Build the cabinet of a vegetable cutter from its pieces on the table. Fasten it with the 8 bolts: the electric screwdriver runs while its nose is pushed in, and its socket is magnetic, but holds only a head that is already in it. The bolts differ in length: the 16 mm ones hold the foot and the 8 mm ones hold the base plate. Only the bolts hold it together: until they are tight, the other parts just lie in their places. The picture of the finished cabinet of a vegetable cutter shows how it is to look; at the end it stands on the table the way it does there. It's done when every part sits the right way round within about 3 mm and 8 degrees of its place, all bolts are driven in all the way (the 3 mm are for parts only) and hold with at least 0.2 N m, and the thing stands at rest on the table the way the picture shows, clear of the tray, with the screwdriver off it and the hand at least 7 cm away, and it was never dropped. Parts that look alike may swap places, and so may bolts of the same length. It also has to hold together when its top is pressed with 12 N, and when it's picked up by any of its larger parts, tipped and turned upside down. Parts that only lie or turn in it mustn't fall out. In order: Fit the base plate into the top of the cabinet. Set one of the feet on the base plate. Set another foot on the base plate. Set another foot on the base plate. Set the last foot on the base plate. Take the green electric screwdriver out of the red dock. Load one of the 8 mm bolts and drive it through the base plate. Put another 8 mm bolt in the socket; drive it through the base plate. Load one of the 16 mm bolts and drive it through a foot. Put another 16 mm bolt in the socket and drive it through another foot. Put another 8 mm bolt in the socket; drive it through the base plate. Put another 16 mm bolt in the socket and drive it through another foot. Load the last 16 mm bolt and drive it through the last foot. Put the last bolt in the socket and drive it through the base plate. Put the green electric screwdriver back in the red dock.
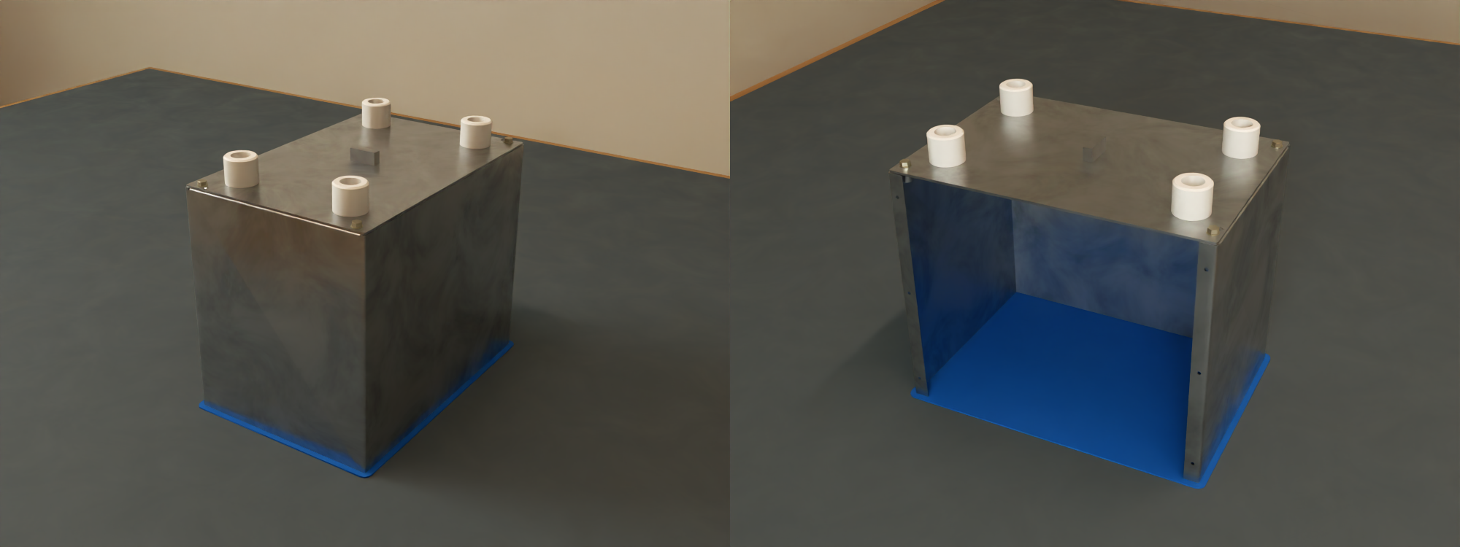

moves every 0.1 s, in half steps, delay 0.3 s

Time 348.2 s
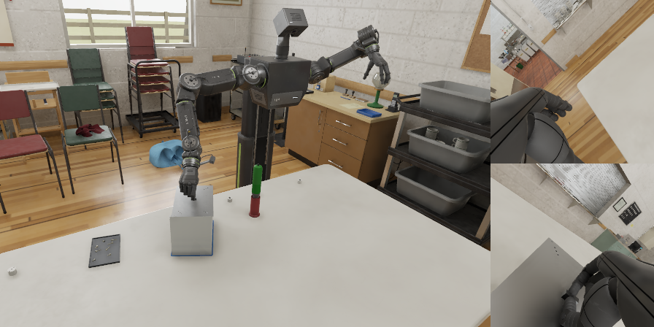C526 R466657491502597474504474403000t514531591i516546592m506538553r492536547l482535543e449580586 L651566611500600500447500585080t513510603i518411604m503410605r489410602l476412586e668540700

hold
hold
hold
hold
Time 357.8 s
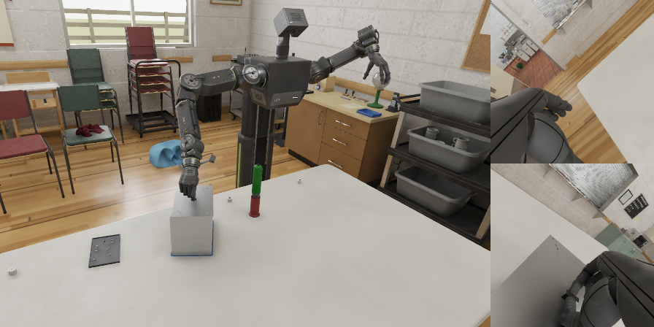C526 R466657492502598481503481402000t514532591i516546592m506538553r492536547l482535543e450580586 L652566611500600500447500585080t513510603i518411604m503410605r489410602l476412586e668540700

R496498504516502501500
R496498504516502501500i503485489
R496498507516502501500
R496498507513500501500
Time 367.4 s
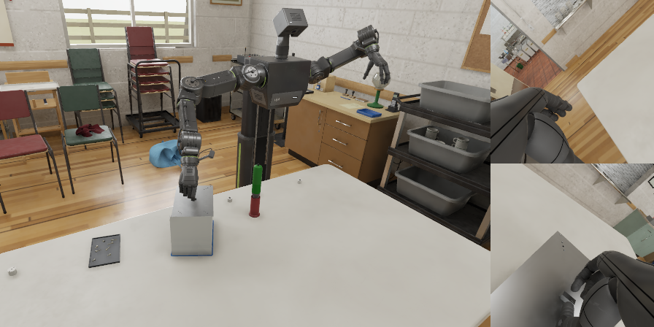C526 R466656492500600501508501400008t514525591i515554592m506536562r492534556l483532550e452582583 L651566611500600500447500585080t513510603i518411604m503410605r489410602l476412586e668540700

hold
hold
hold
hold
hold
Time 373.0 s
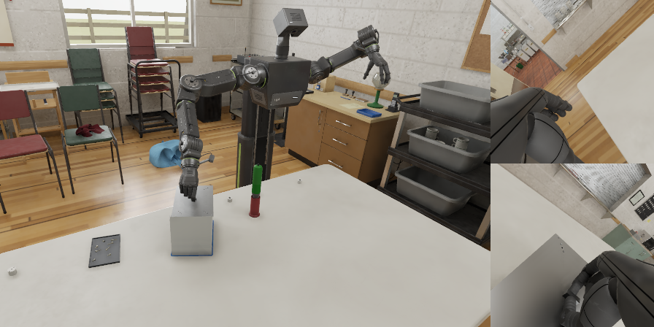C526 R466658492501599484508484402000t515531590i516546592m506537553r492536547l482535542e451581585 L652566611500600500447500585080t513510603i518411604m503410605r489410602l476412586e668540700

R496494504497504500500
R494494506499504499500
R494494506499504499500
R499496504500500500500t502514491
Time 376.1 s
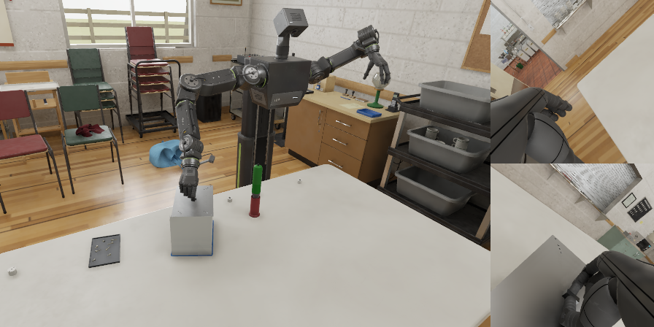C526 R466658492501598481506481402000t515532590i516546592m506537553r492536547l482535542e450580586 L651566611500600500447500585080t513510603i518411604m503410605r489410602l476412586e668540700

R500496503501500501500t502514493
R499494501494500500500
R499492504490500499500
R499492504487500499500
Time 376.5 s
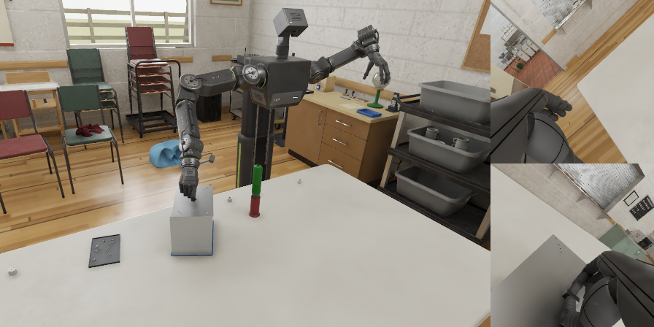C526 R466658492501599483506483402000t515531590i516546592m506537553r492536547l482535542e450581586 L651566611500600500447500585080t513510603i518411604m503410605r489410602l476412586e668540700

R500494506490500499500t502514492
hold
hold
hold
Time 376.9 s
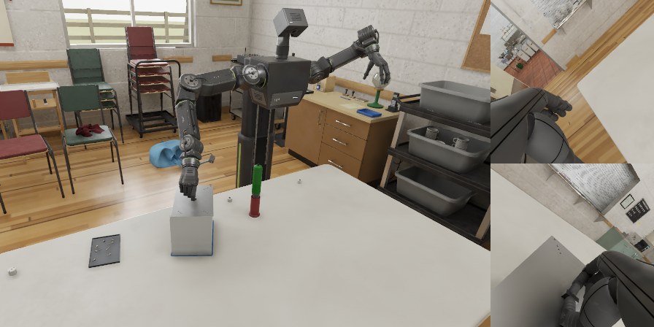C526 R466657491501598479506479402000t515531591i516546592m506537553r492536547l482535542e450580586 L651566611500600500447500585080t513510603i518411604m503410605r489410602l476412586e668540700

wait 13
Rt501514492
hold
hold
Ri504484485
hold
hold
hold
hold
hold
hold
hold
hold
hold
hold
R500494503t501514493
R500494503500500500500
R500494503503500500500
R500496503507500501500
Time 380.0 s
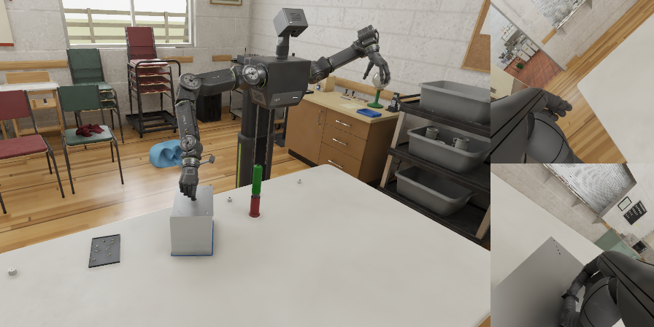C526 R466657491502597477506477403000t515531591i516546592m506537553r492536547l482535542e450580586 L651566611500600500447500585080t513510603i518411604m503410605r489410602l476412586e668540700

R500496503508500500500
R499496501503500500500
R500496503493500499500
R500494503487500499500
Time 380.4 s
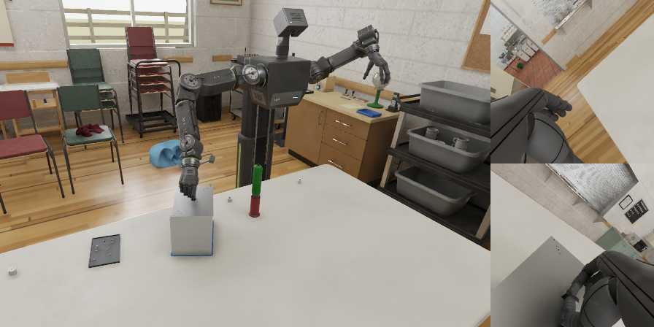C526 R466657491502598479506479402000t515531591i516546592m506537553r492536547l482535542e450580586 L651566611500600500447500585080t513510603i518411604m503410605r489410602l476412586e668540700

R500494503484498499500
R500494503
hold
Rt502515491i504484486
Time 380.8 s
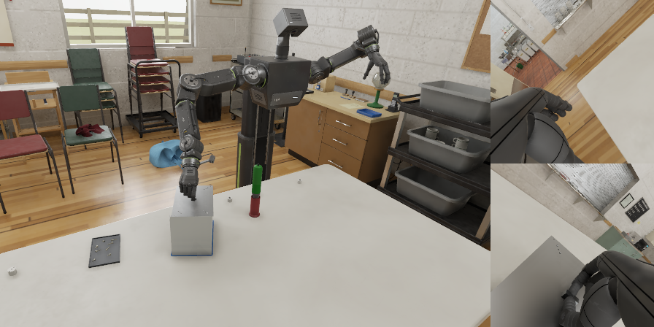C526 R466657491502598479505479402000t515531591i516545592m506537553r492536547l482535542e450580586 L651566611500600500447500585080t513510603i518411604m503410605r489410602l476412586e668540700

R500496503497500500500
hold
hold
hold
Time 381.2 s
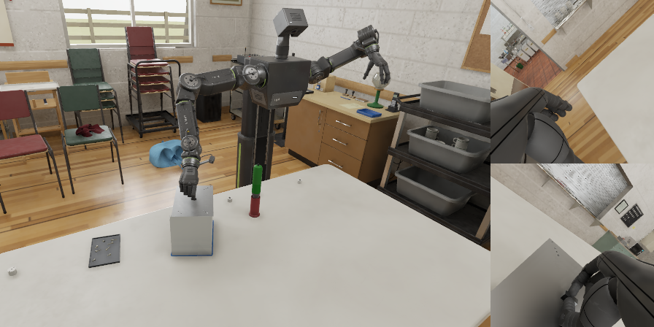C526 R466657491502597474506474404000t515530592i516545591m506537553r492536547l482535542e450580586 L651566611500600500447500585080t513510603i518411604m503410605r489410602l476412586e668540700

Ri504485487
hold
hold
hold
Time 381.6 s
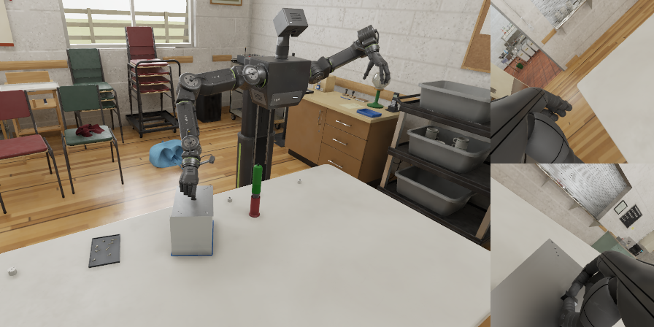C526 R466657491502596474506474404000t515530592i516545591m506537553r492536547l482535542e449580586 L651566611500600500447500585080t513510603i518411604m503410605r489410602l476412586e668540700

hold
hold
hold
hold
Rt502516490
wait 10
Ri504485488
hold
R500496503500500500500
R500498503503500500500
R499498501507500501500
R499498501513500501500
R500498500513500501500
hold
R499498501500500500500
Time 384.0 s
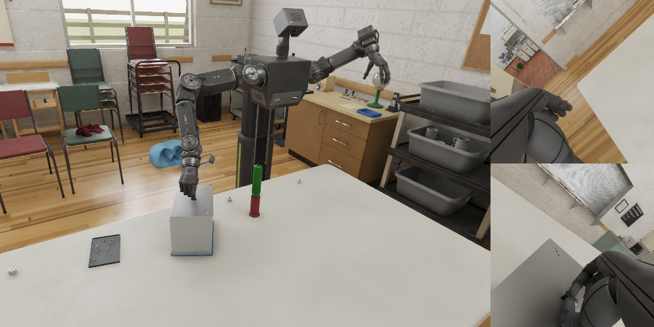C526 R466657491502597475506475403000t515530592i516545591m506537553r492536547l482535542e450580586 L651566611500600500447500585080t513510603i518411604m503410605r489410602l476412586e668540700

R499496504492500500500
R499496504487500499500
R500496506487500499500
R500496506490498499500t502516489
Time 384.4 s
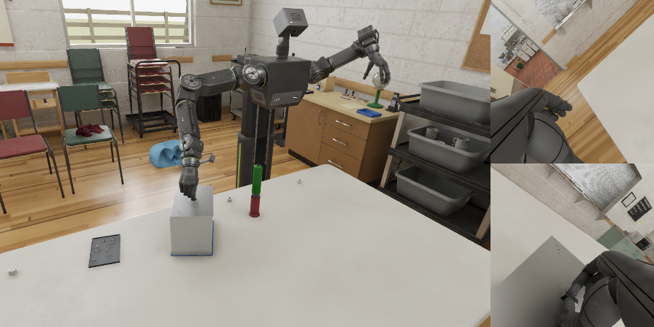C526 R466657491501598481506481402000t515530592i516545591m506537553r492536547l482535542e450581586 L651566611500600500447500585080t513510603i518411604m503410605r489410602l476412586e668540700

R500496503
R500496503
R500496503499500499500
hold
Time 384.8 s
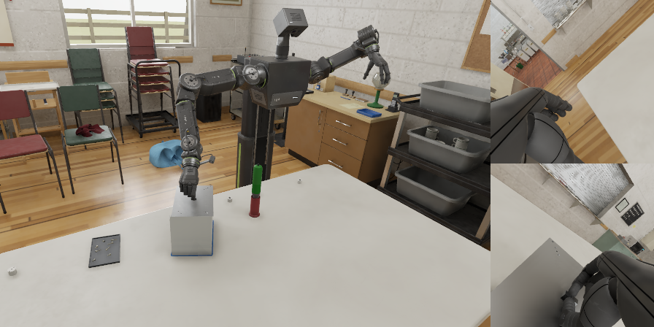C526 R466657491502597475506475403000t515530592i516545591m506537553r492536547l482535542e450580586 L651566611500600500447500585080t513510603i518411604m503410605r489410602l476412586e668540700

hold
hold
hold
hold
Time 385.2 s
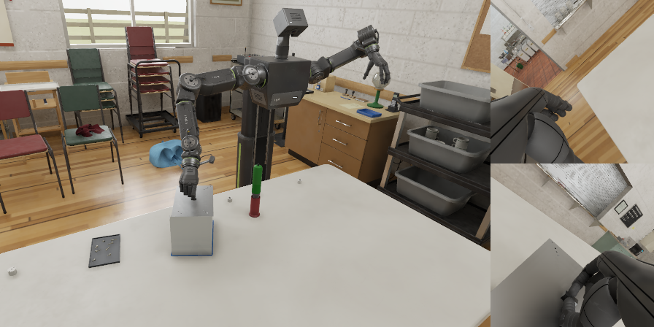C526 R466657491502597474506474404000t515530591i516545591m506537553r492536547l482535542e450580586 L651566611500600500447500585080t513510603i518411604m503410605r489410602l476412586e668540700

hold
Ri504486489
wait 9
Ri503486489
hold
Rt502517489
hold
hold
hold
hold
hold
hold
Ri503486490
hold
R500496503501500501500
R499498501506500503500
R499498501511500503500
R500498503514500500500
R500500503
R500500503501500499500
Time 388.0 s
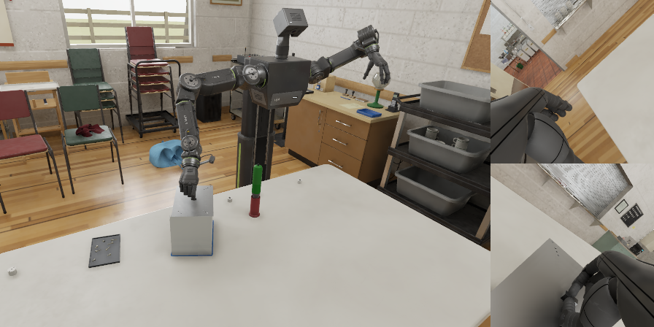C526 R466657491502597475506474403000t515530591i516545591m506537553r492536547l482535542e450580586 L651566611500600500447500585080t513510603i518411604m503410605r489410602l476412586e668540700

R500496503500500500500
hold
hold
hold
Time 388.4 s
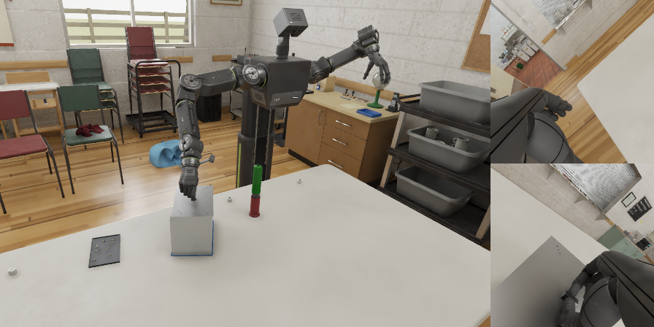C526 R466657491502598481506481402000t515530591i516545591m506537553r492536547l482535542e450580586 L651566611500600500447500585080t513510603i518411604m503410605r489410602l476412586e668540700

hold
hold
Rt502517488
hold
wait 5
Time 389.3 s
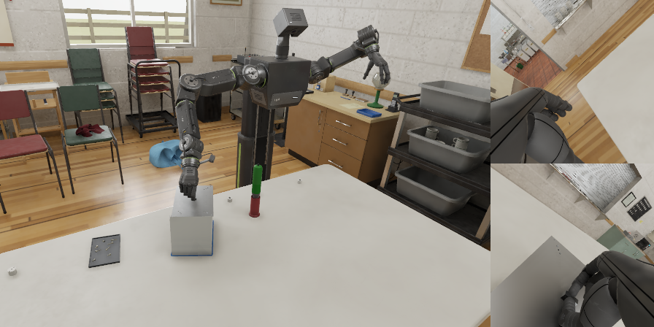C526 R466657491501598481506481402000t515530591i516545591m506537553r492536547l482535542e450580586 L651566611500600500447500585080t513510603i518411604m503410605r489410602l476412586e668540700

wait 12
Ri503486491
hold
R500498503500500500500
R500498503503500500500
R500500503
R497500503500500500500
R497500503494500500500
R500496503500500500500
hold
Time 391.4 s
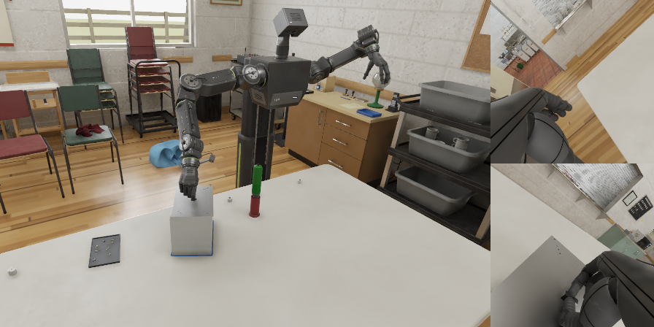C526 R466657491501598482505482402000t515531591i516545592m506537553r492536547l482535542e450581586 L651566611500600500447500585080t513510603i518411604m503410605r489410602l476412586e668540700

Ri503486490
hold
hold
hold
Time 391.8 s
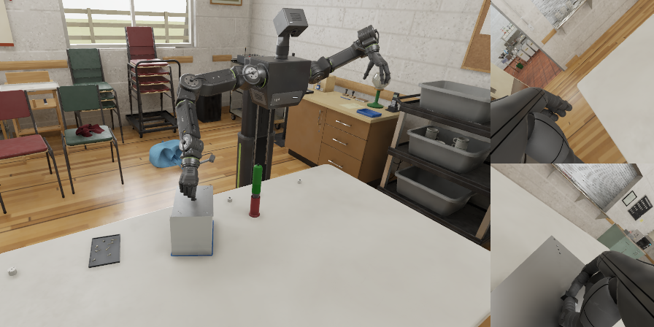C526 R466657491501598482505482402000t515531591i516545592m506537553r492536547l482535542e450581586 L651566611500600500447500585080t513510603i518411604m503410605r489410602l476412586e668540700

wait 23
R500498503500500500500
R500498503503500500500
R500500503
R499500501497500500500
R499500501493500499500
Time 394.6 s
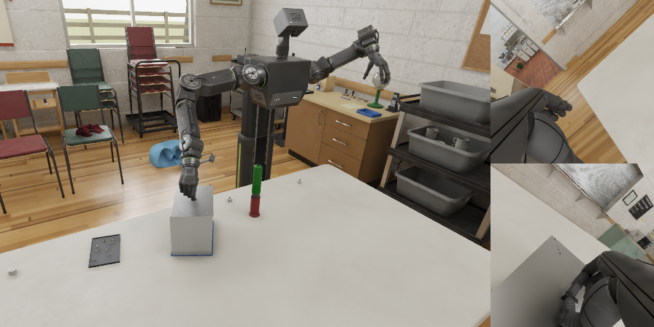C526 R466657491501598483505482402000t515531591i516545592m506537553r492536547l482535542e450581586 L651566611500600500447500585080t513510603i518411604m503410605r489410602l476412586e668540700

R499498501489500500500i503487491
R499496501487500499500
R499496501487500499500t502517488
R499498501500500500500
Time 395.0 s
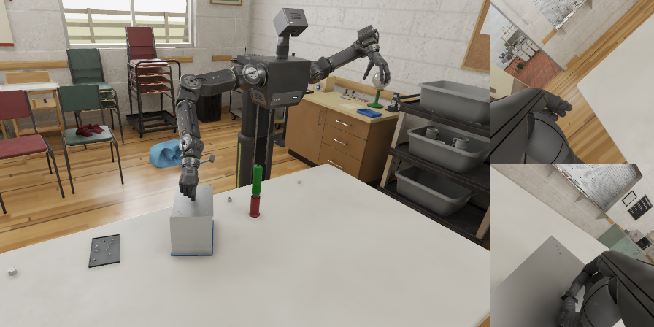C526 R466657491502598482505482402000t515531591i516545592m506537553r492536547l482535542e450581586 L652566611500600500447500585080t513510603i518411604m503410605r489410602l476412586e668540700

hold
hold
hold
hold
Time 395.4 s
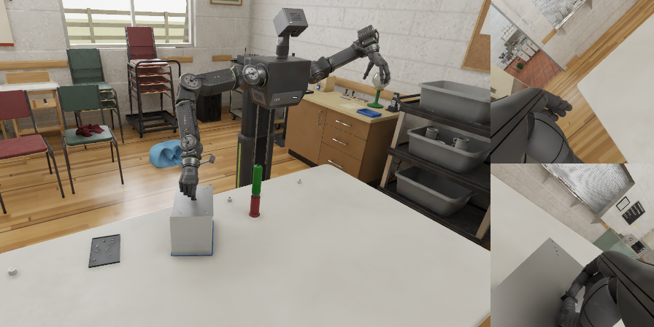C526 R466657491502597477505477403000t515530591i516545592m506537553r492536547l482535542e450580586 L652566611500600500447500585080t513510603i518411604m503410605r489410602l476412586e668540700

hold
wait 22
R499498501503500500500
R499498501506500500500
R499500501508500500500
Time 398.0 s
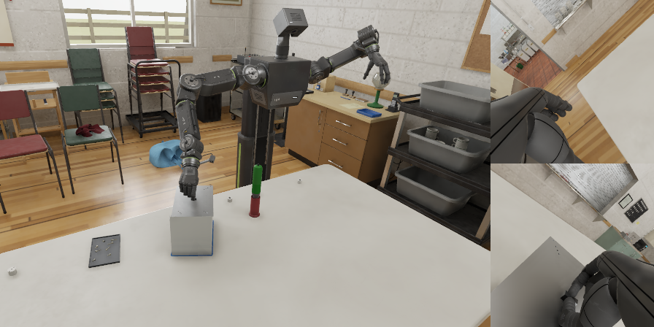C526 R466657491501598479505479402000t515530591i516545592m506537553r492536547l482535542e450581586 L652566611500600500447500585080t513510603i518411604m503410605r489410602l476412586e668540700

hold
R499500501500500500500
R499500501493500499500
R499498501487500499500
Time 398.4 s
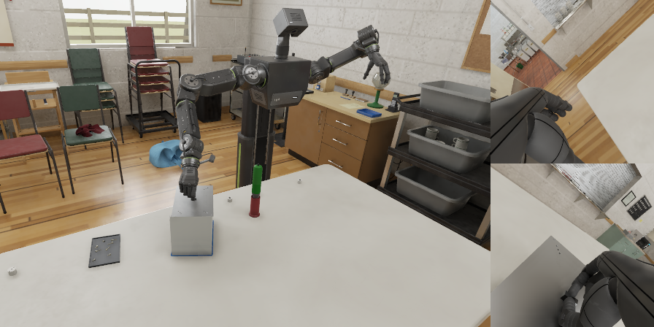C526 R466657491501598482505482402000t515530591i516545592m506537553r492536547l482535542e450581586 L652566611500600500447500585080t513510603i518411604m503410605r489410602l476412586e668540700

R499496501487500499500
R499496501490500499500
R499498501493500499500
R499498501500500500500
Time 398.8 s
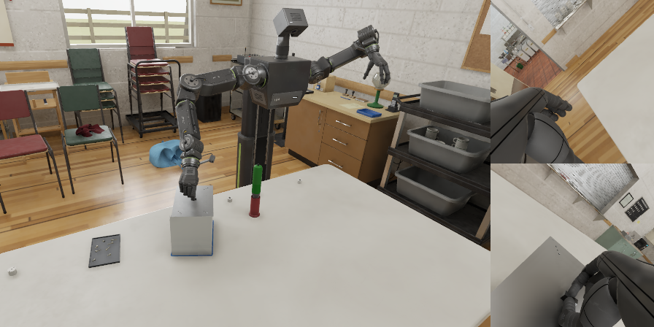C526 R466657491502598479505479402000t515530591i516545592m506537553r492536547l482535542e450581586 L652566611500600500447500585080t513510603i518411604m503410605r489410602l476412586e668540700

hold
hold
hold
hold
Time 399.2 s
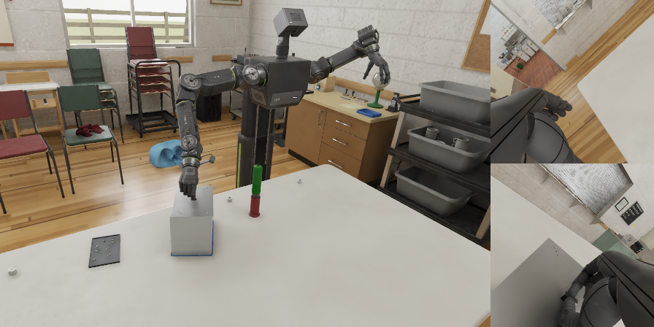C526 R466657491502597476505476403000t515530591i516545592m506537553r492536547l482535542e450580586 L651566611500600500447500585080t513510603i518411604m503410605r489410602l476412586e668540700

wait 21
R500498503503500500500
R500500503506500500500
R499500501510500501500
R499500501510500501500
